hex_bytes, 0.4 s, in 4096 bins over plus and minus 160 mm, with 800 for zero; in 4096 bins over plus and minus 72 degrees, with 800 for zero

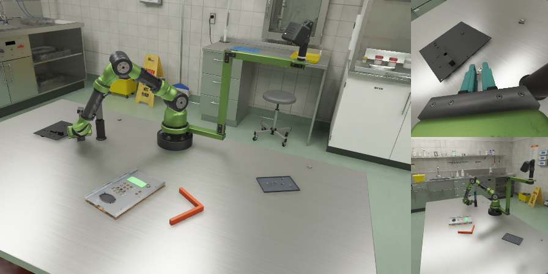R -553 684 1323, -40 56 73, 88 0 48, 16. Camera 703, 3 44 90, 100 -7 0

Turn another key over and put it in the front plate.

85B8007C4800800800DAC
